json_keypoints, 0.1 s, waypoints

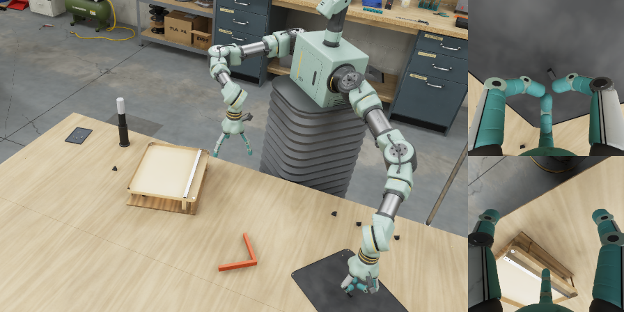R 445 51 124, 0 0 -100, 21 98 0, 142, tips 0 -82 147, 72 41 146, -71 41 147. L 297 749 36, 0 0 -100, 99 11 0, 11, tips 0 19 129, 10 -5 125, -10 -5 125. Base. Camera 1048 1306 1162, -35 -71 -61, -92 39 8
{"right": {"points": [445.0, 50.8, 244.4, 428.1, -28.4, 124.3, 461.8, 130.2, 124.4], "thumb": [0.0, -82.3, 146.8], "index": [71.5, 40.8, 146.4], "middle": [-70.8, 40.8, 146.7]}, "left": {"points": [297.0, 749.4, 155.6, 312.3, 750.7, 35.5, 281.3, 747.4, 35.6], "thumb": [0.0, 18.8, 129.2], "index": [9.7, -4.9, 124.6], "middle": [-9.8, -5.2, 124.9]}, "base": [0.0, 0.0, 0.000]}

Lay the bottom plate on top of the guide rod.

{"right": {"points": [444.6, 50.8, 244.5, 427.8, -28.2, 124.4, 461.4, 130.3, 124.6], "index": [71.6, 40.7, 146.5], "middle": [-70.7, 40.7, 146.8]}, "left": {"points": [297.8, 749.9, 156.4, 326.6, 752.6, 36.3, 268.5, 746.3, 36.4], "thumb": [0.0, 27.7, 132.8], "index": [24.1, -13.7, 132.7], "middle": [-23.9, -13.7, 132.7]}, "base": [0.2, -0.1, -0.001]}
